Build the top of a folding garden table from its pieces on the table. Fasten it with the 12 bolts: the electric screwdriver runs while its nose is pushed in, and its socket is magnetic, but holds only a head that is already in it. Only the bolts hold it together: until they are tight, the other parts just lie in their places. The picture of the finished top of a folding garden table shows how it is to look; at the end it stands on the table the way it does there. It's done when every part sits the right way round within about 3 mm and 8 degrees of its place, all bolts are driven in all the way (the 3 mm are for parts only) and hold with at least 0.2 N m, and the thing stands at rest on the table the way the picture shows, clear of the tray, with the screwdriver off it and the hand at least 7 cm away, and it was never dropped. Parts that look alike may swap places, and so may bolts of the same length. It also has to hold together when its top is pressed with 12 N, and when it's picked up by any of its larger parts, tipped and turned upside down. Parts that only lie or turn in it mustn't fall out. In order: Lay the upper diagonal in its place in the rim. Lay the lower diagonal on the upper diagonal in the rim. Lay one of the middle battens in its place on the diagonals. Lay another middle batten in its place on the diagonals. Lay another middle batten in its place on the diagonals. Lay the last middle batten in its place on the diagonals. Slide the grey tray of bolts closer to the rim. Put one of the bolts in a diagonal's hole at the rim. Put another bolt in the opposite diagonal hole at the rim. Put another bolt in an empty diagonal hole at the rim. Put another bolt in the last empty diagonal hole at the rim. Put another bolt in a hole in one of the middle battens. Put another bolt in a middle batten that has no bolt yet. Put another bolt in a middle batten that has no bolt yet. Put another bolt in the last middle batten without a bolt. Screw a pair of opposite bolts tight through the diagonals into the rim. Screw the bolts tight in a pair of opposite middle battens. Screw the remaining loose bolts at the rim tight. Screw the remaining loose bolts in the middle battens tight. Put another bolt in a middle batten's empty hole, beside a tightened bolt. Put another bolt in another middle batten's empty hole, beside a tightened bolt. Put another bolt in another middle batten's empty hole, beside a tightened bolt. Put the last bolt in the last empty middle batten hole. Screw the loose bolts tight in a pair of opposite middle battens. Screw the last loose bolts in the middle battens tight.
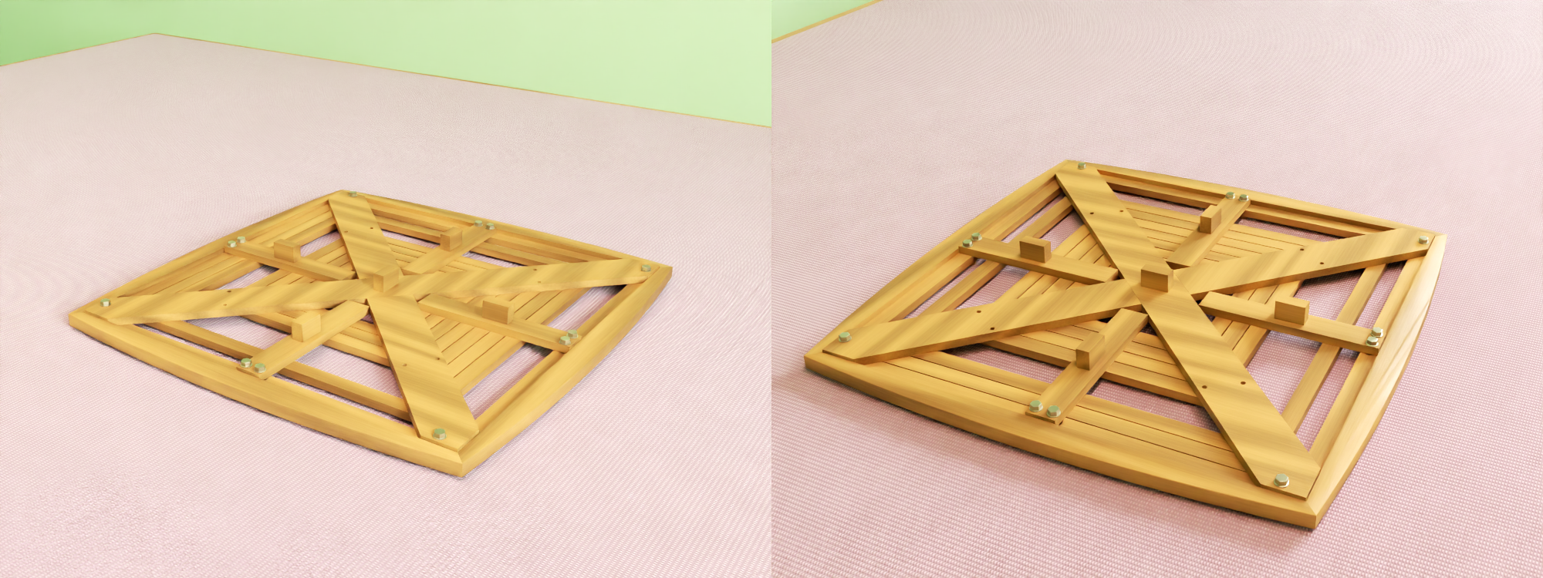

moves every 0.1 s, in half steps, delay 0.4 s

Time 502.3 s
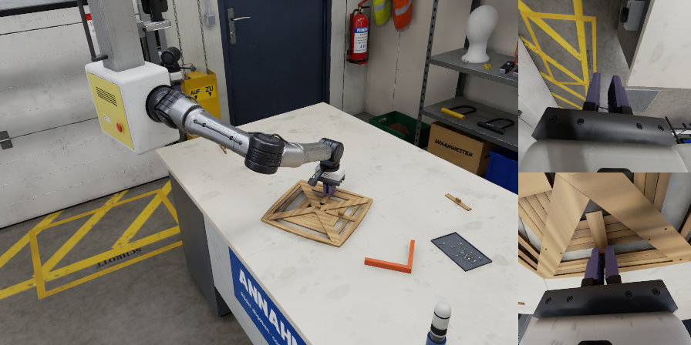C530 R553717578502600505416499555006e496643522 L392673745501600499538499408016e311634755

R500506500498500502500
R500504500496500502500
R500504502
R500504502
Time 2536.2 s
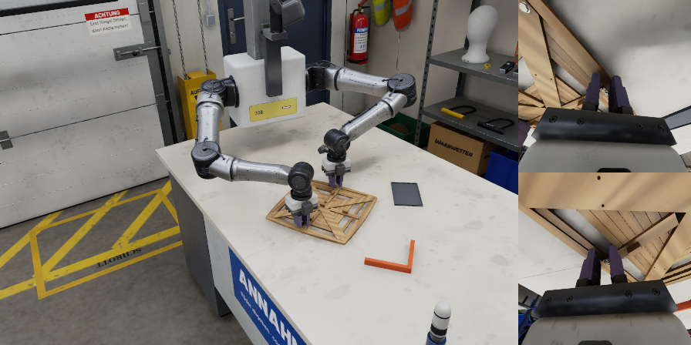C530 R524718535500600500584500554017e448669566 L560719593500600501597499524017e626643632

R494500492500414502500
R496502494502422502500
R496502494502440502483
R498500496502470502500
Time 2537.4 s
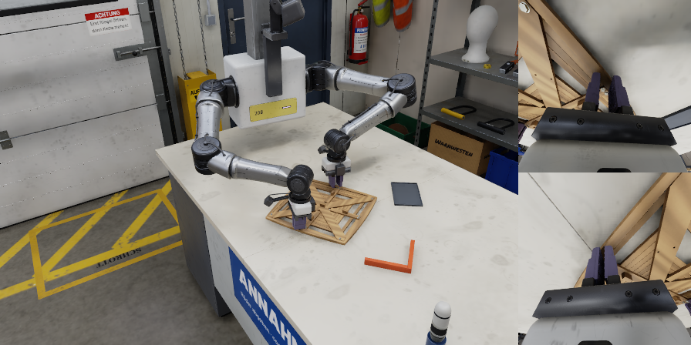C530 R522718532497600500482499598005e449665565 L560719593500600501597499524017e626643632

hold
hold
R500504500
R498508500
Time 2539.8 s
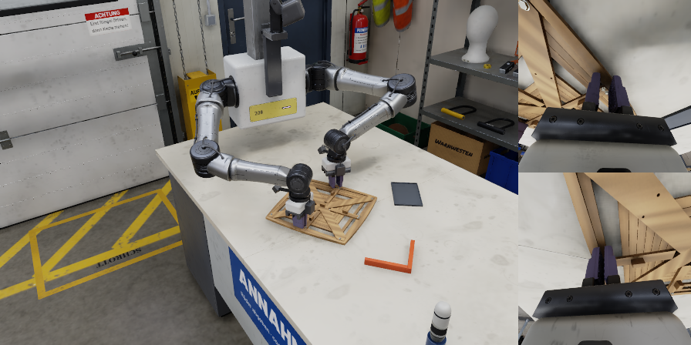C530 R523719534500600501556500583005e447668565 L560719593500600501597499524017e626643632

hold
R500500500
R500500498500500500500
R500500500
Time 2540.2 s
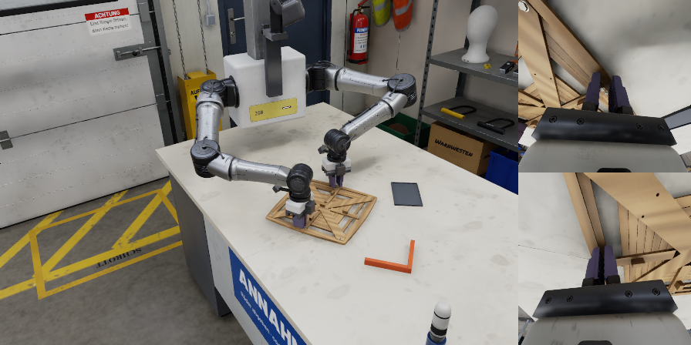C530 R523719534499600502557499582005e448668565 L560718593500600501597499524017e626643632

hold
hold
hold
R500498498
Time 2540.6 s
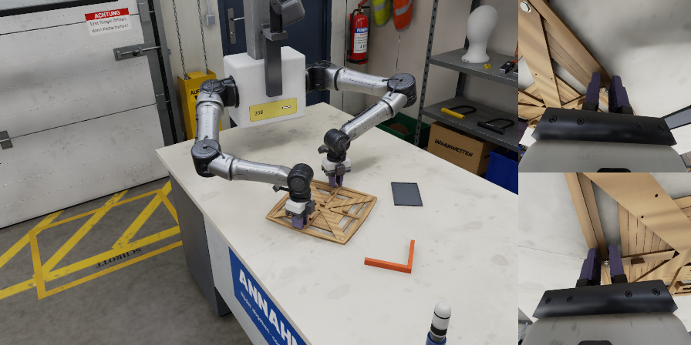C530 R523718534498600502557499582017e448668565 L560718593500600501597499524017e626643632

R500496498
hold
hold
hold
hold
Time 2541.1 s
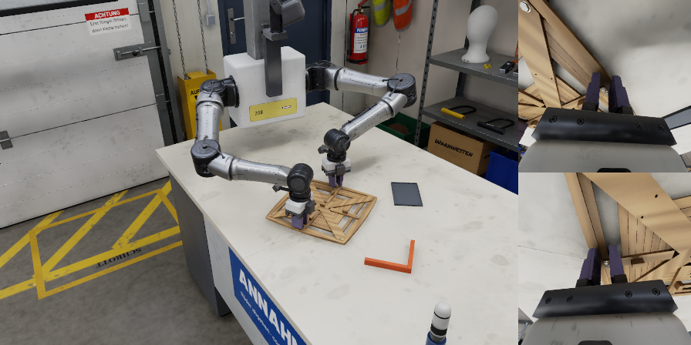C530 R523718534498600502557499582017e448667565 L560718593500600501597499524017e626643632

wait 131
R500498500 L500498500
R500492502 L500494500
R500484500 L502484500
R498472498 L502472500
R492462494500500500533 L510462504500500500533
R480452484 L522454512
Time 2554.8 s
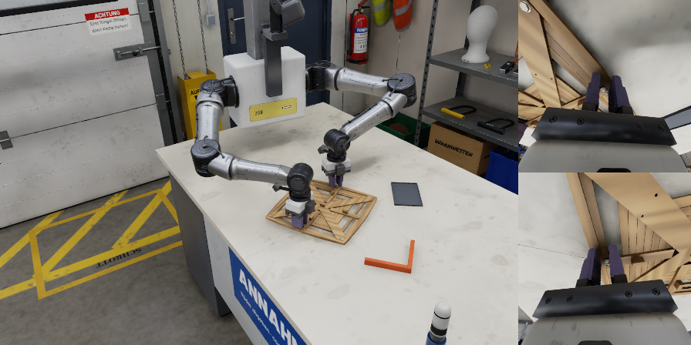C530 R523717534498600502557499582017e448667565 L560718593500600501597499524017e626643632

R464446473 L536452521
R449450463 L550454529
R437458455 L563460537
R427466449 L573470543e545480579
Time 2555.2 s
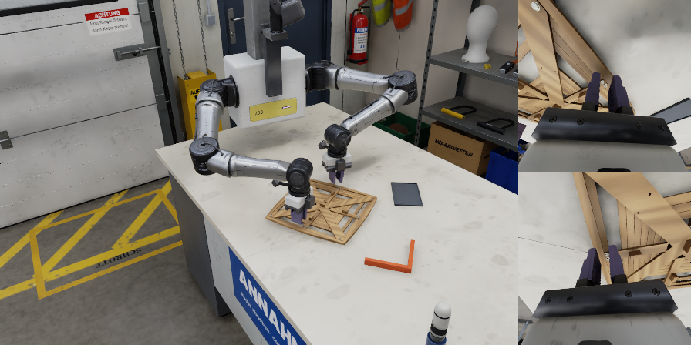C530 R522712534498600502557499582017e447664565 L561713593500600501597499524017e628640634

R423470445 L577476545
R425474445 L577478541
R427478449 L575480541
R431476453 L575480541
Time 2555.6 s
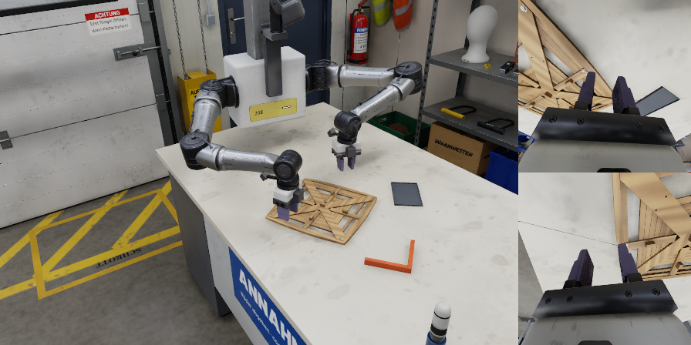C530 R511701526498600502557499582046e440658564 L571703599500600500597500524035e636635646

R439478459 L575478543
R460486471 L571480541
R478492482 L560482533
R492496494 L544486523
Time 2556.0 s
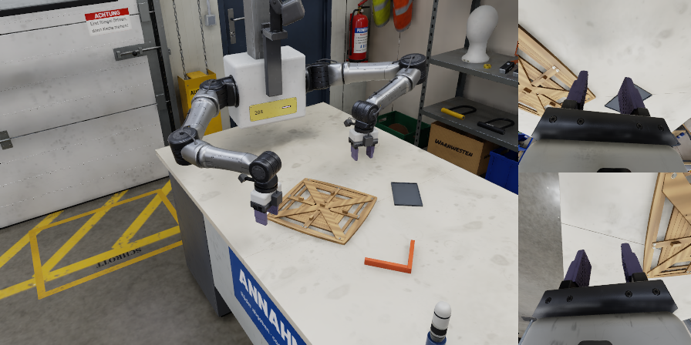C530 R495695515498600502557499582050e431654565 L588698609500600500597500524050e645633665

L524494514
L508498506
hold
hold
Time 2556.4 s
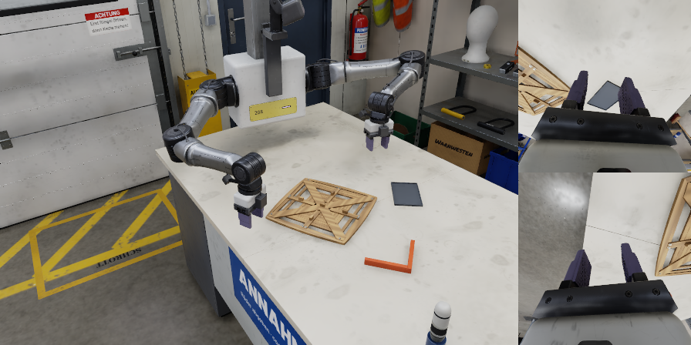C530 R485692508498600502557499582050e428652565 L604693617500600501597500524050e650635684

hold
hold
hold
hold
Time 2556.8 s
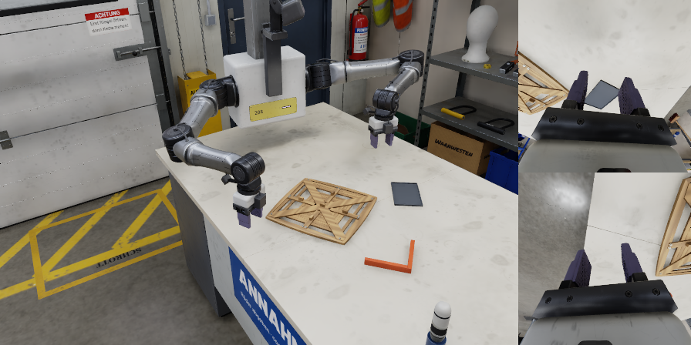C530 R485692508498600502557499582050e428652565 L607692619500600501597500524050e650636688

hold
hold
hold
hold
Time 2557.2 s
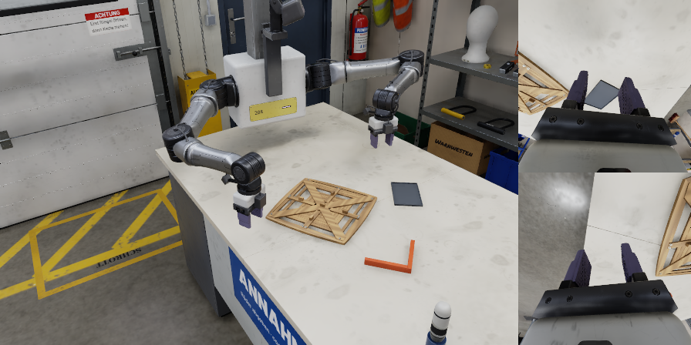C530 R485692508498600502557499582050e428652565 L607692619500600501597499524050e650636688

hold
hold
hold
hold
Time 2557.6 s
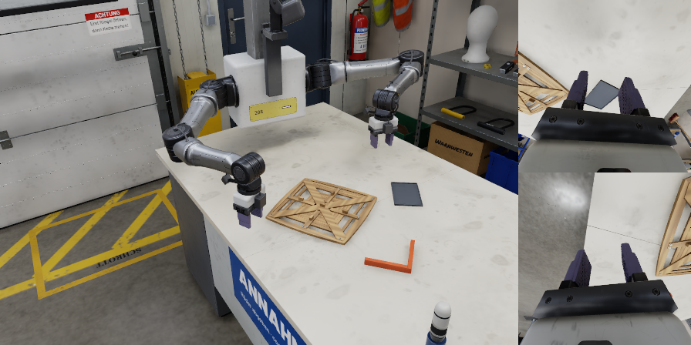C530 R485692508498600502557499582050e428652565 L607692619500600501597499524050e650636688

done
